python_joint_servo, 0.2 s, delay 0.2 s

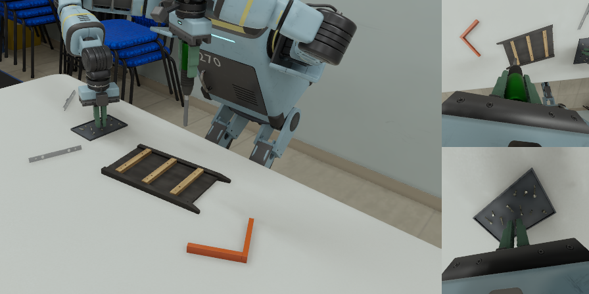R joints 132 46 -120 121 -95 67 8, 430 -211 787, 0 -1 -100, -91 41 0, 7. L joints 145 38 -84 98 112 -107 45, 479 180 1090, 0 0 -100, -35 -94 0, 31. Torso joints 351. Base. Camera 1222 830 1461, -70 -51 -50, -62 78 8
right.servo_j([2.309, 0.797, -2.098, 2.109, -1.652, 1.173, 0.141])
right.gripper.move(0.007)
left.servo_j([2.522, 0.655, -1.463, 1.716, 1.957, -1.867, 0.782])
left.gripper.move(0.031)
torso.move(0.351)
base.move(0.000, 0.000, 0.000)

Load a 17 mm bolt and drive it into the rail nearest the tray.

right.servo_j([2.289, 0.792, -2.104, 2.104, -1.675, 1.161, 0.149])
right.gripper.move(0.009)
left.servo_j([2.523, 0.654, -1.462, 1.714, 1.959, -1.868, 0.782])
left.gripper.move(0.000)
